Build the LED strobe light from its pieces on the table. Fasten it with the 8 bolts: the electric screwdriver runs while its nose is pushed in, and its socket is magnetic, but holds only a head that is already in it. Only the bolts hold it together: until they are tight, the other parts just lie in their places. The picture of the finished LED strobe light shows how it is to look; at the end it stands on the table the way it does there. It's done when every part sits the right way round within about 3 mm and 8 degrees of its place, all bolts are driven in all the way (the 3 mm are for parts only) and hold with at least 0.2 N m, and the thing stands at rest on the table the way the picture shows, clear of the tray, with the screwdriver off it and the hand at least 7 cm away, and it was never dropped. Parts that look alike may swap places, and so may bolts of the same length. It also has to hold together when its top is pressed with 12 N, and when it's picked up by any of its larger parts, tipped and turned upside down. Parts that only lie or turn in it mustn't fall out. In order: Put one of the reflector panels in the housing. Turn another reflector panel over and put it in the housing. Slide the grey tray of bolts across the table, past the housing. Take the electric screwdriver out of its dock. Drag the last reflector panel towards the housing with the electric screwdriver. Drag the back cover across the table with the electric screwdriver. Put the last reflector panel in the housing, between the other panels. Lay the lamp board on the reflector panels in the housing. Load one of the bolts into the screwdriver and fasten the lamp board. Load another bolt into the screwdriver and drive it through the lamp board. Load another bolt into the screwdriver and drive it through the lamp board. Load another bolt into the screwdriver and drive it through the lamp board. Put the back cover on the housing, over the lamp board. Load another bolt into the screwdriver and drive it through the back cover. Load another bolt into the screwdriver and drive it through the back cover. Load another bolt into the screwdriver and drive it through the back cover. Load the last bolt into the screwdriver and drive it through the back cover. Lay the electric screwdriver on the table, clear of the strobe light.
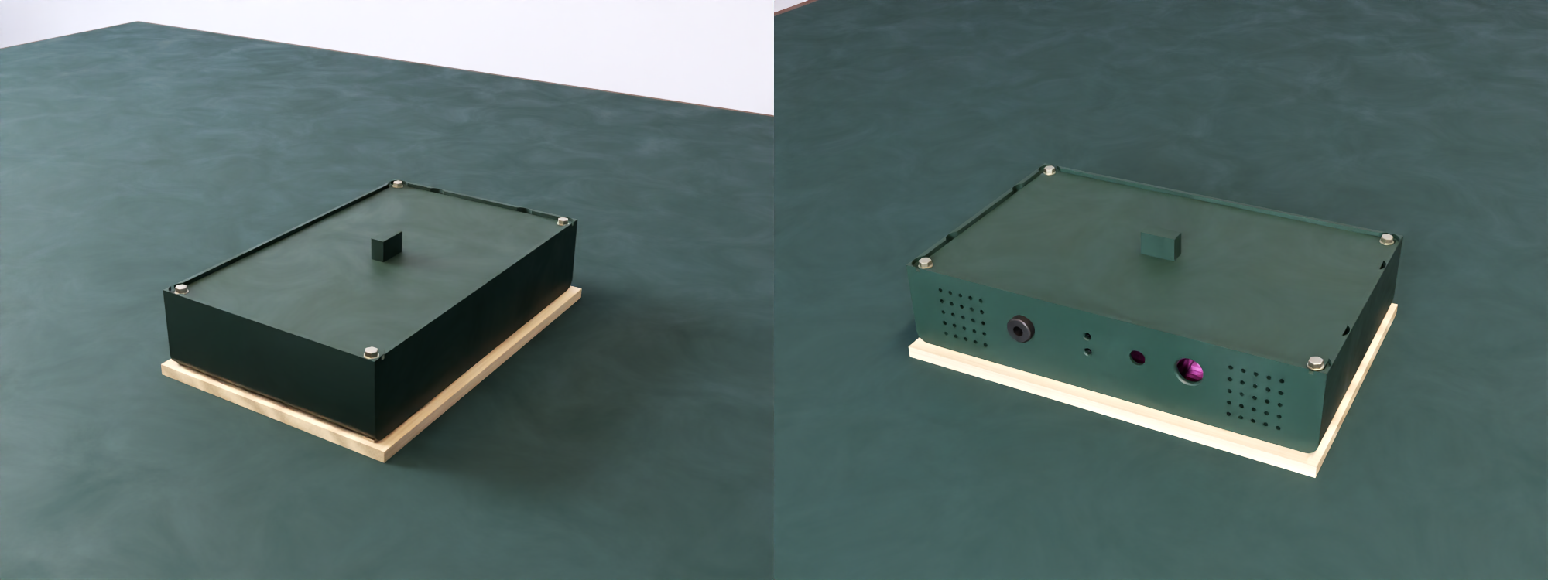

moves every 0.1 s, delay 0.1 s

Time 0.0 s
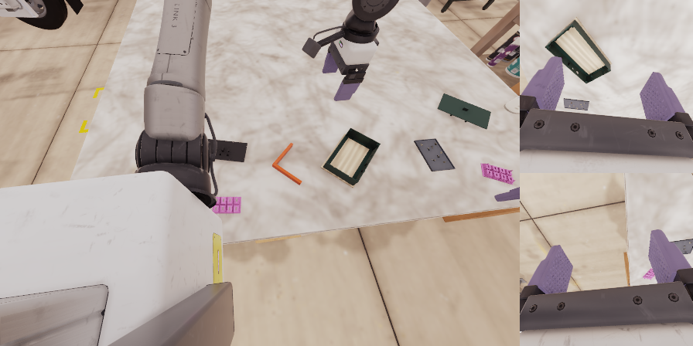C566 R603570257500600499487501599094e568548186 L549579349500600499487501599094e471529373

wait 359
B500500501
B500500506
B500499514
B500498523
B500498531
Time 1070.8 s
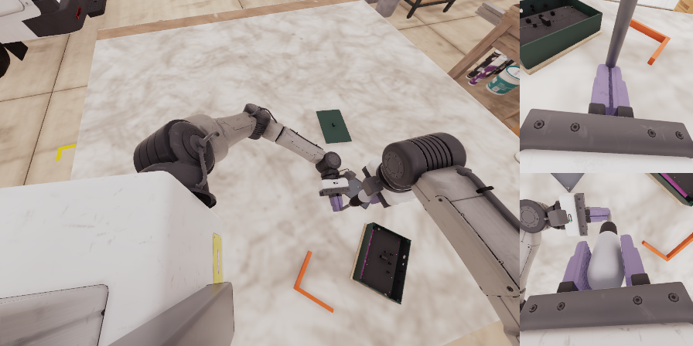C566 R573606284520598506531500405034e565549201 L570657283510515402400500490001e494624357

hold
R500501500500498500500
hold
hold
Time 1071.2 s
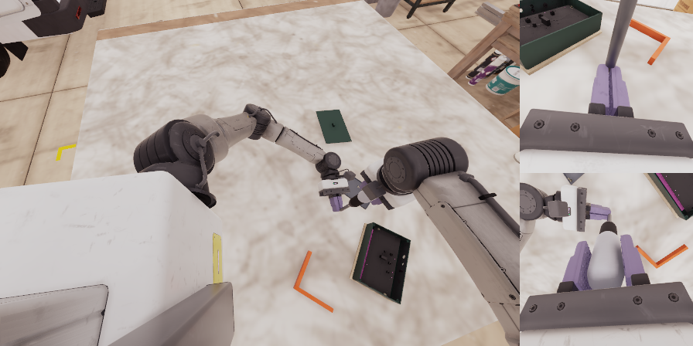C566 R573606284519598509542500409034e566550199 L570657283510515402400500490002e495624357

hold
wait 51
R500501500500501500500
R500501500500509500500
R500501500500520500500
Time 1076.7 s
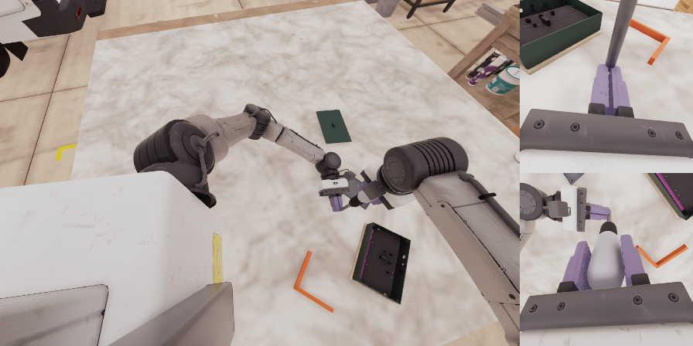C566 R573606284519598508540500408034e565550199 L570657283510515402400500490002e495624357

R500501500500526500500e496495509
R501501499501527500500
R501501499500527500500
R500501499500528500500
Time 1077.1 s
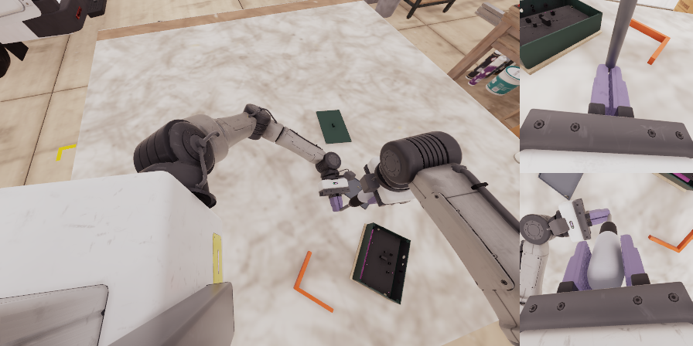C566 R573606283521598501505500400034e564549202 L570658283510515402400500490002e495624357

R499501499500528500500 L500499500
R500501499500527500500e496498508
R500501500500527500500
R500501499500527500500
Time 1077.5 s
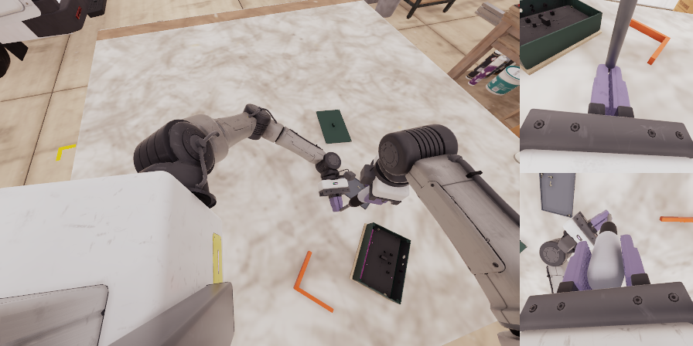C566 R573606283520598492465499406034e563548206 L570657283510515402400500490002e495624357

R499500499500527500500
R499501499500527500500e497499507
R499501500500527500500
R500500500500526500500
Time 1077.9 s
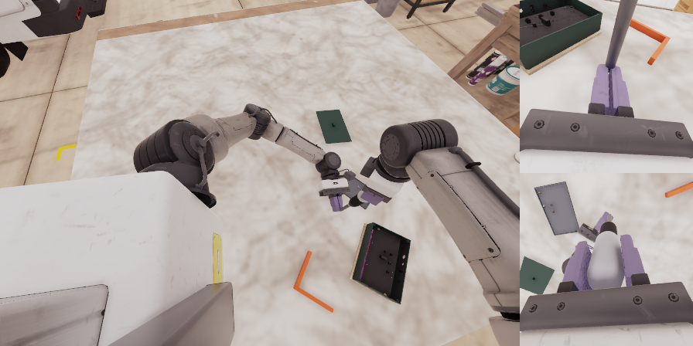C566 R572606282516598485431500428034e561548209 L570657283510515402400500490002e495624357

R500500500500517500500
R500500500501507500500
hold
hold
